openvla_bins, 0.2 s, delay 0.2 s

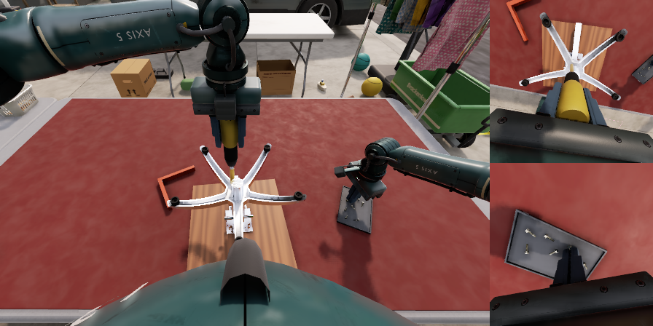R 346 114 687, 0 68 73, -25 -71 66, 2. L -30 -46 427, 0 70 71, 100 1 0, 34. Base. Head 0 47. Camera 597, 0 -68 -73

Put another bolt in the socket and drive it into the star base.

129 123 124 128 128 128 0 128 128 128 128 128 128 0 128 128 128 128 128
